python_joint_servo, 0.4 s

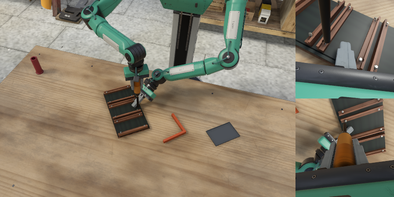R joints 68 26 -75 86 -110 93 27, 633 -103 209, 0 0 -100, 51 -86 0, 33. L joints 50 10 -98 77 -14 -42 -94, 615 -130 30, 72 -46 -51, -54 -84 0, 0. Torso joints 735. Base. Camera 1411 192 1122, -61 -19 -77, -30 95 0
right.servo_j([1.187, 0.447, -1.306, 1.507, -1.924, 1.631, 0.474])
right.gripper.move(0.033)
left.servo_j([0.869, 0.170, -1.706, 1.352, -0.246, -0.725, -1.635])
left.gripper.move(0.000)
torso.move(0.735)
base.move(0.000, 0.000, 0.000)

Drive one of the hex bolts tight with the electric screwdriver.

right.servo_j([1.188, 0.441, -1.306, 1.489, -1.925, 1.627, 0.462])
right.gripper.move(0.023)
left.servo_j([0.869, 0.164, -1.716, 1.332, -0.220, -0.718, -1.644])
left.gripper.move(0.003)
